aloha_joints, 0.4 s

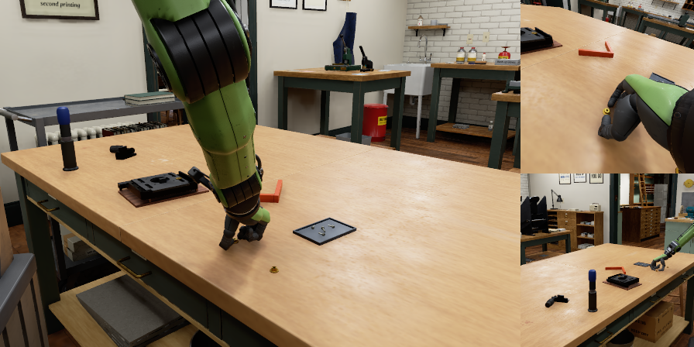R joints -15 22 61 -7 67, 336 -377 -3, 27 26 -93, 69 -72 0, 10, tips 17 29 106, 18 64 107, 7 44 73, -10 40 65. Torso joints 908. Base. Camera -464 -261 389, 94 -20 -29, -21 -98 -1
[-0.262, 0.391, 1.057, -0.128, 1.172, 0.10, 0.017, 0.029, 0.106, 0.018, 0.064, 0.107, 0.007, 0.044, 0.073, -0.010, 0.040, 0.065, 0.908, 0.000, 0.000, 0.000]

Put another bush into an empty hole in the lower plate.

[-0.264, 0.392, 1.061, -0.128, 1.173, 0.05, 0.018, 0.033, 0.106, 0.018, 0.061, 0.107, 0.007, 0.044, 0.069, -0.010, 0.040, 0.060, 0.908, 0.000, 0.000, 0.000]
